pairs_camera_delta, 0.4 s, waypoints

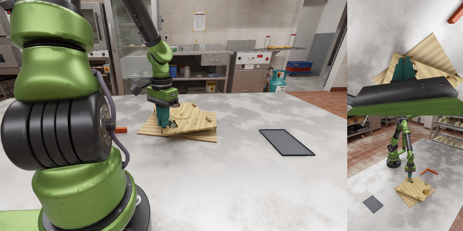R -35 24 549, 2 91 42, -74 -27 62, 5. Camera 314, -1 -90 -43

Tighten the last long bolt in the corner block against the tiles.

position x=-2 y=+0 z=+2 rotation rx=+0.6 ry=+32.5 rz=+15.3 grip=+2
